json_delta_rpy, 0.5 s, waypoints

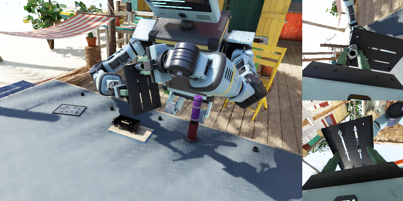R 527 -20 250, 41 84 35, -90 43 0, 84. L 531 -13 344, -40 -84 -36, 15 32 -93, 31. Base. Camera 1109 324 566, -78 -40 -47, -47 88 4

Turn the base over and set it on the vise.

{"right": {"position": {"x": 3.7, "y": 8.2, "z": 3.5}}, "left": {"position": {"x": -0.2, "y": 0.2, "z": 0.9}, "grip": 0.00}}
